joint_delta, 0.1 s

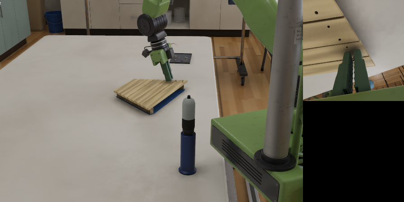R joints -13 46 113 -18 35 162, 730 113 794, -18 -23 -96, 74 -68 2, 6. Torso joints 619. Base. Camera -717 714 1381, 86 -31 -39, -35 -94 -2

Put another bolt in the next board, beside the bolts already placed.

R500500500500500500495 B500500500
